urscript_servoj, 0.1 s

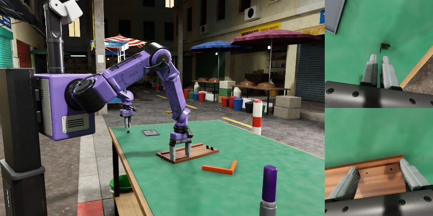R joints 128 21 9 98 -26 -41 -51, 508 -289 786, 0 1 -100, -99 15 0, 83. L joints 101 7 -13 37 35 -76 86, 663 360 806, 0 -1 -100, -99 17 0, 12. Torso joints 696. Base. Camera -356 -1067 1203, 68 71 -15, 72 -69 0
servoj([2.2311, 0.3738, 0.1606, 1.7144, -0.4513, -0.7074, -0.8916]) # right
rq_move(29) # right
servoj([1.7542, 0.1217, -0.2261, 0.6479, 0.6040, -1.3189, 1.5058]) # left
rq_move(223) # left
set_torso([0.696])
set_base([0.000, 0.000, 0.0000])

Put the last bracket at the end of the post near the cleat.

servoj([2.2544, 0.3780, 0.1580, 1.7259, -0.4464, -0.7203, -0.8902]) # right
rq_move(10) # right
servoj([1.7340, 0.1239, -0.2241, 0.6293, 0.6045, -1.3164, 1.5062]) # left
set_base([0.000, 0.000, -0.0003])
